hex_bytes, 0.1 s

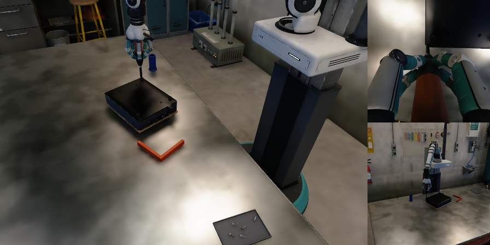R -192 588 1158, -2 100 0, -99 -2 16, 30, tips 0 -21 145, 20 -6 146, 13 19 146, -15 20 146, -23 -7 146. Base. Camera 773, 2 65 76, 100 -2 0

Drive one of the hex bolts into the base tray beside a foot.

800800800800800800E6F8008008007FD80D7F1800800800800800800800800800800800800
